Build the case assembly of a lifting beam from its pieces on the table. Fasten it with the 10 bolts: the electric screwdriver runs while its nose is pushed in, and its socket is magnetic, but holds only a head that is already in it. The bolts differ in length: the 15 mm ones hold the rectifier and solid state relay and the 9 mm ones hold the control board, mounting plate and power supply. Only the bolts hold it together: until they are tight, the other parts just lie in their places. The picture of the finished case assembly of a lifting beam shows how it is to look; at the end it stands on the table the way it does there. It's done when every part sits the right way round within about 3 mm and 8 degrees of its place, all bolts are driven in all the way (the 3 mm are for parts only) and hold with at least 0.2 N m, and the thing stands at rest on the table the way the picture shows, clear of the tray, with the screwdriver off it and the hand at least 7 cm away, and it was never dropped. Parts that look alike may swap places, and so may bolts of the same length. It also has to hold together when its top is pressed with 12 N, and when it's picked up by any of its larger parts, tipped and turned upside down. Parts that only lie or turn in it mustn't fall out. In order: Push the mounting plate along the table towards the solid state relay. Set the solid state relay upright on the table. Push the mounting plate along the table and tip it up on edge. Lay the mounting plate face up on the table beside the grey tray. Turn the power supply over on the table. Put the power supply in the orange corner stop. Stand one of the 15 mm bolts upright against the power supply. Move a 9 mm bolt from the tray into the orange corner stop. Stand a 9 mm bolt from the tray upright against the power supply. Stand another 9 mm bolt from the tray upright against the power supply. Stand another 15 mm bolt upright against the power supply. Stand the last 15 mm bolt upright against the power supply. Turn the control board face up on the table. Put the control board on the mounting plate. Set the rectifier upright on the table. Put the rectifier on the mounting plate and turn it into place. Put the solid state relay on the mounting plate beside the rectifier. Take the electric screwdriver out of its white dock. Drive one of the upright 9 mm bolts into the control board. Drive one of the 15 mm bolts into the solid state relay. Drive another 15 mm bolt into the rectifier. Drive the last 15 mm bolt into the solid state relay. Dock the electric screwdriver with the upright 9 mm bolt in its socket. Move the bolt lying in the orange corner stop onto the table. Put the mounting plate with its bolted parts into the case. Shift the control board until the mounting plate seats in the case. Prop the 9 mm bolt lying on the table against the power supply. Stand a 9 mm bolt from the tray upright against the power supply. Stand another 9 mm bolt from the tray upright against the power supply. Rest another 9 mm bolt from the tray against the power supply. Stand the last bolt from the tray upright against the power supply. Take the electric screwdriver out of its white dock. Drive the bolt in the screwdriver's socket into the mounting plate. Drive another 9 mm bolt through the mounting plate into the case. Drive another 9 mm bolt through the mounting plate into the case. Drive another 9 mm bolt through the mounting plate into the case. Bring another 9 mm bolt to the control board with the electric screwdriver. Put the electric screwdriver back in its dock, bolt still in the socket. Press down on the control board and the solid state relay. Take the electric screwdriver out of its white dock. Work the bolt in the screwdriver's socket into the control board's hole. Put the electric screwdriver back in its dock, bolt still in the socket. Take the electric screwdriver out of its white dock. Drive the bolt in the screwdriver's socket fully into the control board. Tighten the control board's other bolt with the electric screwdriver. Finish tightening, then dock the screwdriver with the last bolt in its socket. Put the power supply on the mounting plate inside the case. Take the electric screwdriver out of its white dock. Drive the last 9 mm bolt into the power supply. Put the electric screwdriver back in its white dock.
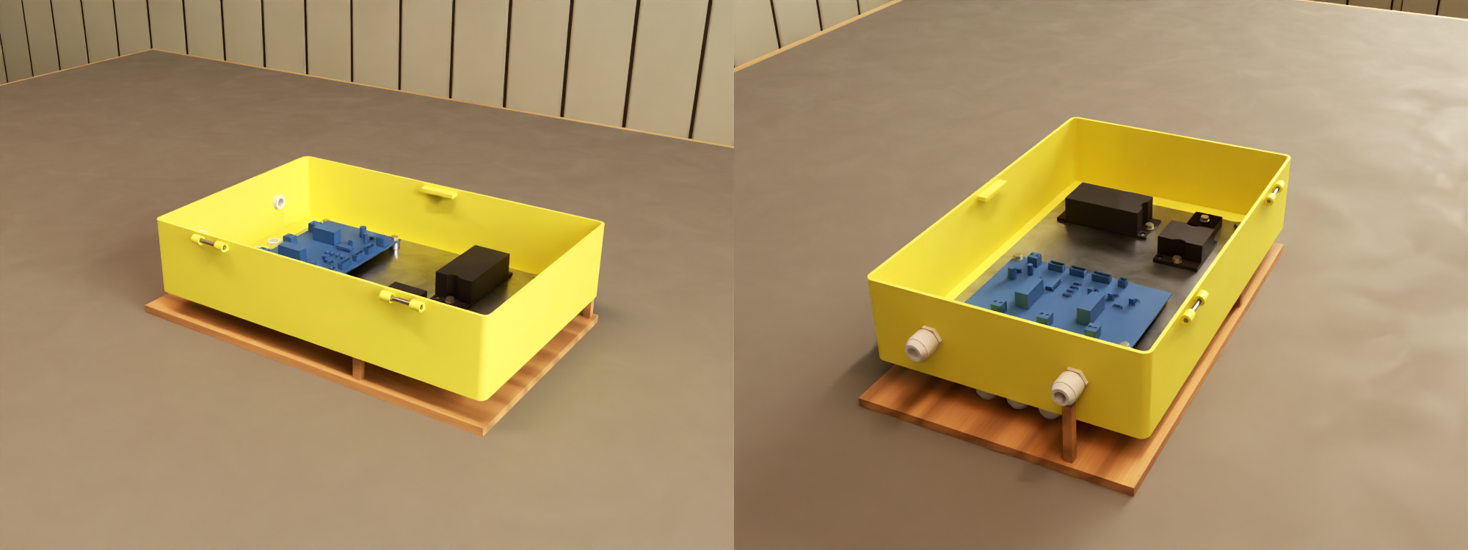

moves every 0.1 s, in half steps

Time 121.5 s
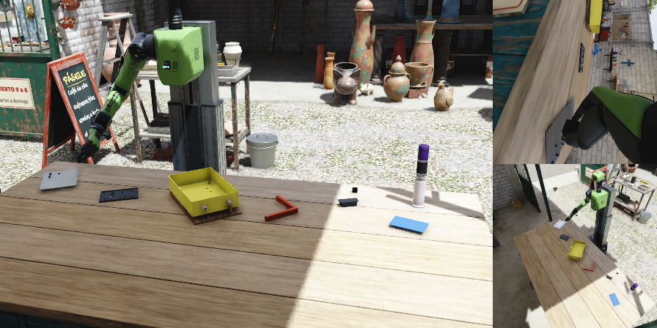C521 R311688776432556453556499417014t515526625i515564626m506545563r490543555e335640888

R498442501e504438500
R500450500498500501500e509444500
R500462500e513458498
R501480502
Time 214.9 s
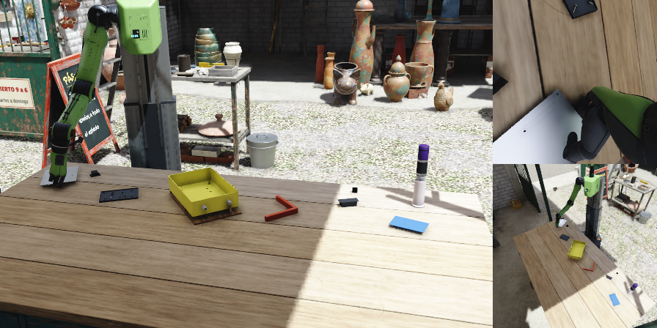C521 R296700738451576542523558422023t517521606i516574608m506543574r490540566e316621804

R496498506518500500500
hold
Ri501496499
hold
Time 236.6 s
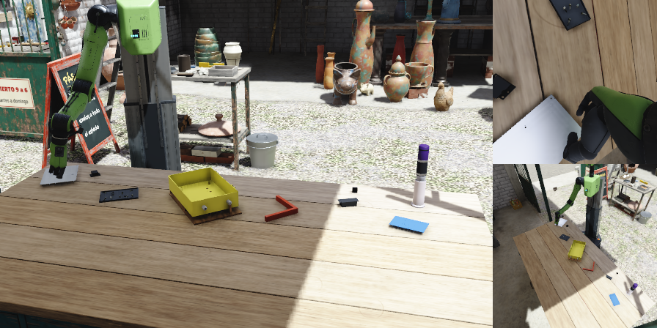C521 R299688737452575545521560423021t517521606i517572607m506543574r490540566e316621803

R548478471481512492500
R543492475482510491500
R536498478488508493500
R524502489491506495500
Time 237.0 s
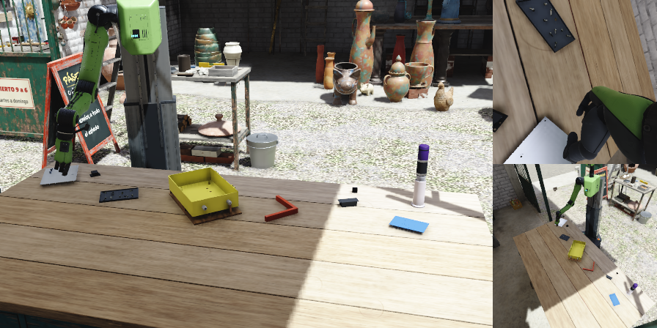C521 R308686732459583539518549415021t517521606i517572607m506543574r490540566e319622804

R511502495
hold
hold
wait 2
R496500502 B500500492
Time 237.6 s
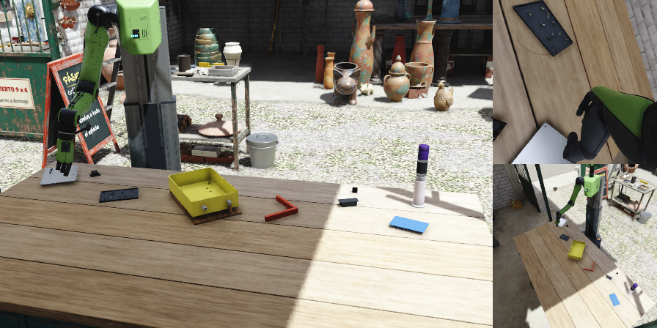C521 R310686731461584538517547413021t517521606i517572607m506543574r490540566e319622804

R483500510501504502500 B500500477
R464502522500510504500 B500500462
R459504526500512504500 B500500460
B500500473
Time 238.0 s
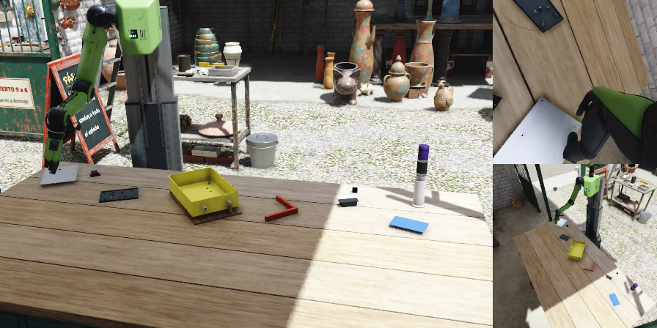C521 R293686741464583543504547412021t517521606i517572607m506543574r490540566e311623812

R510498493499498498500
R535496475500490496500
R538496473500490496500
R523498483501492497500
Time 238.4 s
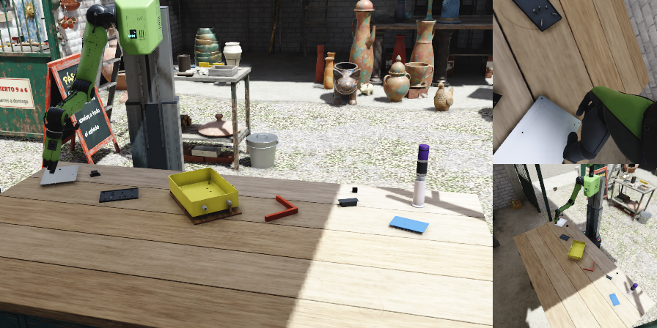C521 R295686739465584542507547412021t517521606i517572607m506543574r490540566e313622811

R508500494
hold
hold
hold
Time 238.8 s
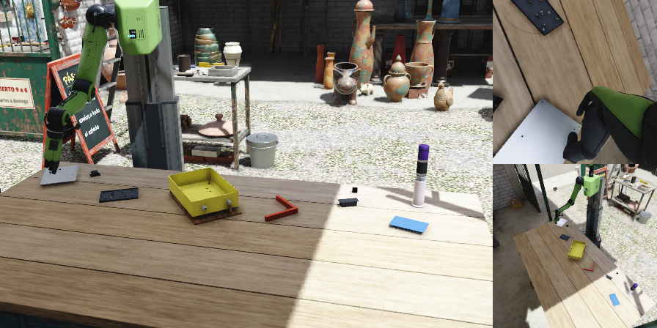C521 R296686738465584542509547412021t517521606i517572607m506543574r490540566e314622810

hold
hold
hold
R500502500
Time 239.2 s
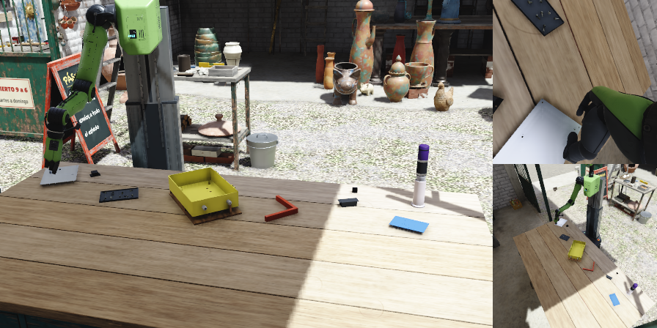C521 R297686738465584542509547412021t517521606i517572607m506543574r490540566e314622810

R500512500e500514500
R502528499e500530500
R500538500e500540500
R500534500e500534500
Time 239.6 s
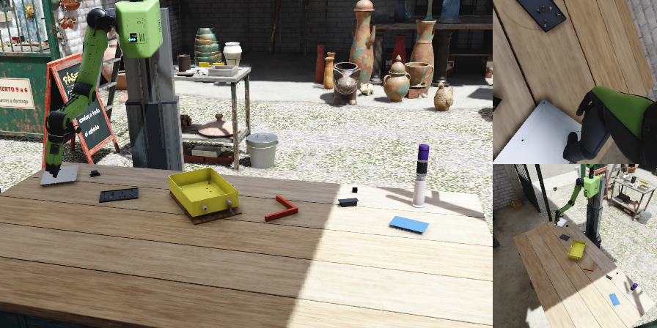C521 R297691738465584542508548412021t517521606i517572607m506543574r490540566e314627810

R500518500
hold
hold
hold
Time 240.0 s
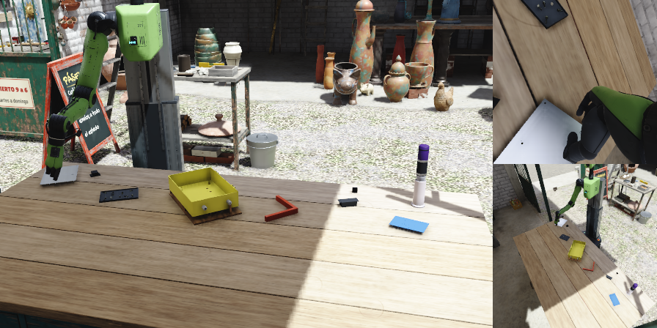C521 R297693738465584542508547412021t517521606i517572607m506543574r490540566e314629810

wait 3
R500500500
R498500501
hold
hold
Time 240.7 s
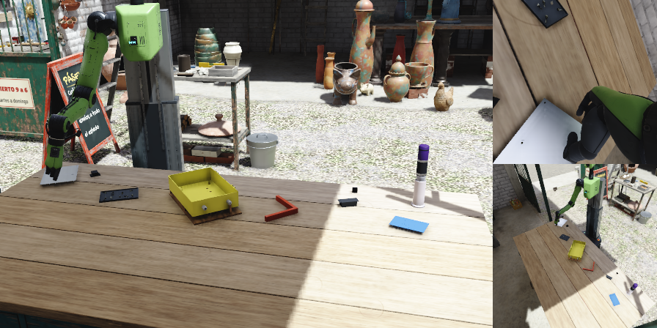C521 R296693738465584542508547412021t517521606i517572607m506543574r490540566e314629810

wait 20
R501502502500502500500
R502508504497506499500
R504516505495508498500
R504522503
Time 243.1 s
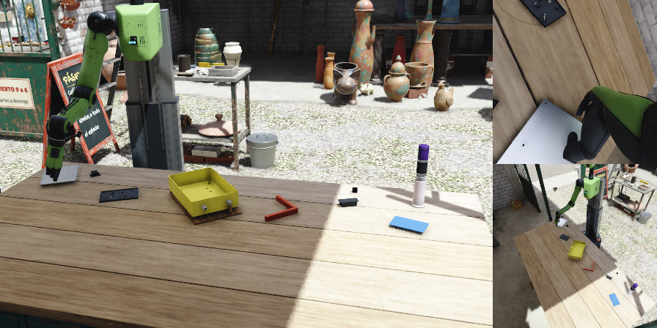C521 R297695739467585542506546411021t517521606i517572607m506543574r490540566e314630811

R501526502499502498500
R500524500
R500520500
R500514500
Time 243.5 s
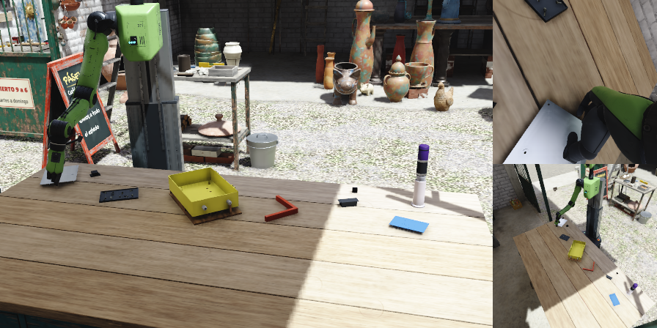C521 R297700739468585542505546411021t517521606i517572607m506543574r490540566e314630810

R500510500
R500508500
R500506500
hold
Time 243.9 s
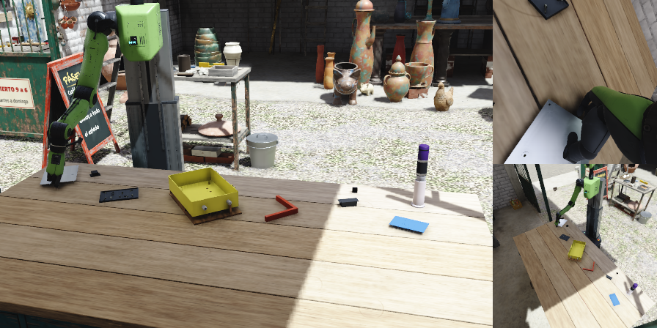C521 R297702739468585541506545411021t517521606i517571607m506543574r490540566e314629810

R500502500500500500500i499501501
hold
Ri499502501
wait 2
R499502503
R498502505
R497502508i500503501
